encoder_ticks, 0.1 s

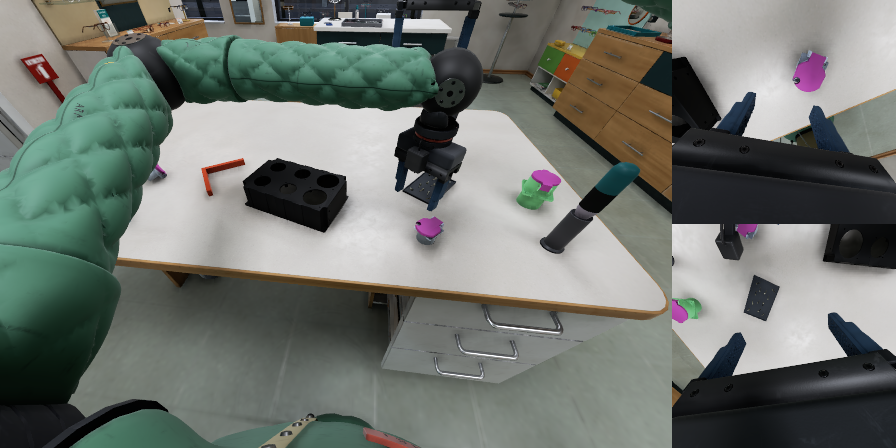R joints 109 35 -81 98 -72 106 -113, 739 -103 334, 0 0 -100, 0 100 0, 110. L joints 99 20 -88 118 100 -91 56, 562 -110 130, 0 0 -100, -67 -74 0, 72. Torso joints 456. Base. Camera 143 8 457, 69 8 -72, 12 -99 0
3283,2449,1121,3167,1228,3257,760,110,3180,2273,1048,3387,3182,1016,2683,72,456,0,0,2048

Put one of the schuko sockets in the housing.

3282,2449,1121,3168,1228,3256,761,110,3163,2226,1035,3365,3159,1028,2665,72,457,0,0,2048
